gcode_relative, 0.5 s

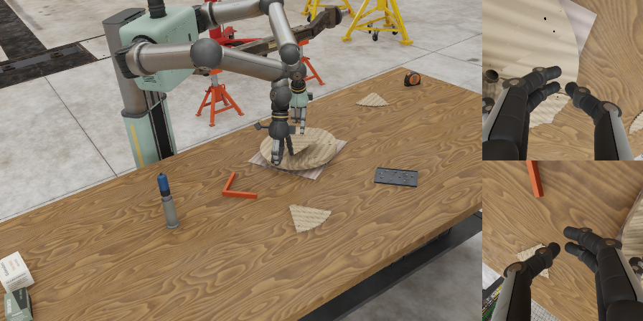R 594 -214 877, 1 -33 -94, -5 94 -33, 5, tips 0 -12 145, 23 10 147, 0 10 146, -23 98 133. L 570 136 860, -2 19 -98, -8 98 19, 6, tips 0 13 145, 23 -11 146, 0 -11 146, -23 -100 132. Base. Camera 1143 -1542 1801, -39 75 -53, 91 40 -11

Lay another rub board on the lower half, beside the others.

T1 G91 G1 X-4.4 Y90.2 Z0.6 A-0.1 B-0.2 C6.9 S5.6
T1 M100 (ring) 0.0 -0.1 -0.9
T2 G91 G1 X-45.3 Y84.3 Z1.2 A-0.3 B-0.2 C7.0 S6.2
